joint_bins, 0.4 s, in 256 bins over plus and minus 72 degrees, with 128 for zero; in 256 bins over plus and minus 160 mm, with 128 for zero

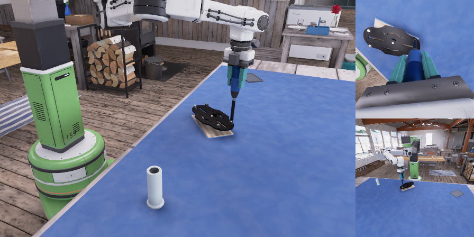R joints 42 102 -101 95 -79 78 -25, 809 49 210, 0 0 -100, 97 -25 0, 34. Torso joints 386. Base. Camera 1021 -912 557, -37 81 -46, 91 42 0

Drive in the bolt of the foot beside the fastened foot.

130 129 129 129 129 129 127 0 128 128 128 128
